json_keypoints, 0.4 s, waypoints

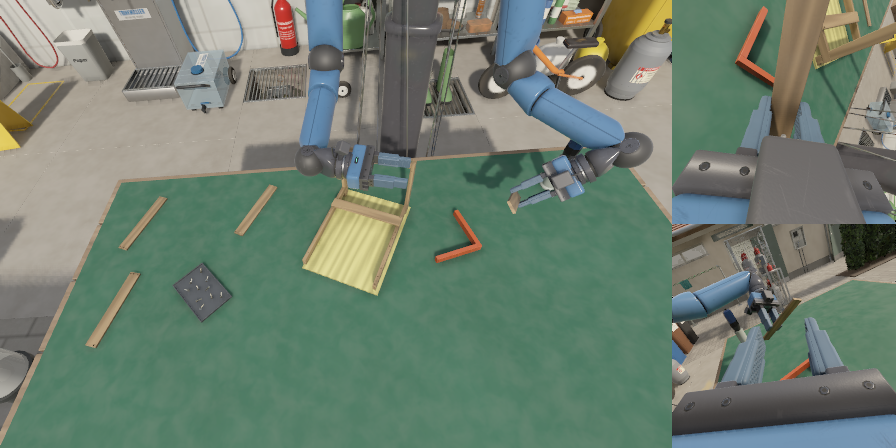R 480 53 254, 0 100 0, 98 0 -18, 46. L 400 343 143, 18 -75 -64, -63 -59 51, 29. Base. Camera 1017 67 802, -55 -19 -81, -24 97 -6
{"right": {"points": [480.2, -66.7, 253.0, 447.3, 53.2, 259.4, 512.4, 53.5, 247.8]}, "left": {"points": [377.9, 432.5, 219.5, 384.1, 328.4, 155.3, 415.1, 357.3, 130.3]}, "base": [0.0, 0.0, 0.000]}

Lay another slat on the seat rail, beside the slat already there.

{"right": {"points": [479.5, -63.4, 252.7, 446.6, 56.5, 259.0, 511.6, 56.8, 247.5]}, "left": {"points": [413.7, 357.8, 195.6, 414.9, 243.2, 158.7, 432.1, 248.1, 149.6]}, "base": [-0.4, 0.2, 0.000]}
